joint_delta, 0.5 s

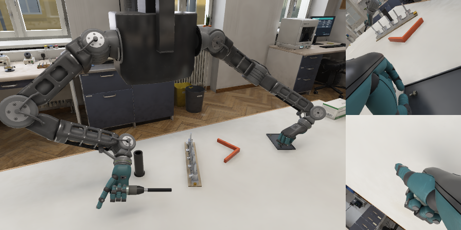R joints 37 59 -104 123 -32 -90 -71, 391 -291 123, 96 -23 17, 13 -21 -97, 0, tips 65 96 80, 22 33 65, 5 31 59, -12 31 63. L joints -2 57 -4 51 100 -97 -134, 288 586 17, -1 -14 -99, 10 99 -14, 1, tips 17 -35 106, 18 -59 108, 7 -43 74, -10 -41 66. Torso joints 415. Base. Camera 903 -335 685, -80 37 -46, 42 91 1

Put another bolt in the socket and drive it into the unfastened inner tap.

R501502501502503503501500t498501500i500503496m500504498r500503494 L573485429450430454399499t500499500i500501500m499500500r500500500
